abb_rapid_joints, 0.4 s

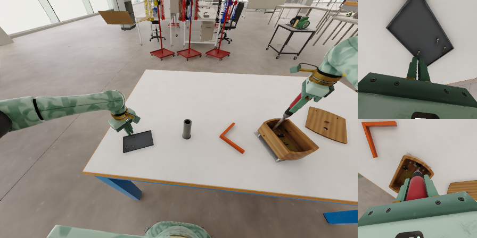R joints 86 47 -55 61 118 -132 -4, 598 -442 961, 1 2 -100, 87 -50 0, 35. L joints 91 51 -101 94 107 -85 128, 514 294 797, 0 0 -100, -85 52 0, 6. Torso joints 265. Base. Head 6 48. Camera 176 7 1299, 67 6 -74, 10 -100 0
T_ROB_R: MoveAbsJ [86.1,47.4,-55.3,61.0,118.3,-132.0,-3.9], vmax, fine, tool0;
T_ROB_R: g_MoveTo 34.8;
T_ROB_L: MoveAbsJ [90.5,50.9,-100.9,93.8,106.8,-85.3,128.2], vmax, fine, tool0;
T_ROB_L: g_MoveTo 5.6;
Set_torso [265.4];
Set_base [0.0,0.0,0.0];
Set_head [5.5,47.7];

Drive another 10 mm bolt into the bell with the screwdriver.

T_ROB_R: MoveAbsJ [85.5,47.1,-55.0,60.2,117.5,-131.1,-4.9], vmax, fine, tool0;
T_ROB_R: g_MoveTo 24.3;
T_ROB_L: MoveAbsJ [90.5,50.8,-100.9,93.8,106.8,-85.4,128.2], vmax, fine, tool0;
T_ROB_L: g_MoveTo 7.8;
